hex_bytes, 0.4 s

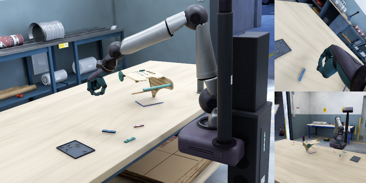R -208 453 1496, 0 100 0, -89 0 46, 0, tips 18 40 106, 19 52 108, 6 45 63, -10 43 56, -22 42 51. Base. Camera 622, -2 28 96, 100 6 0

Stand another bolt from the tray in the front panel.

3E388F62081E734925FFF800800800800800800800800800800800800800800800800800800
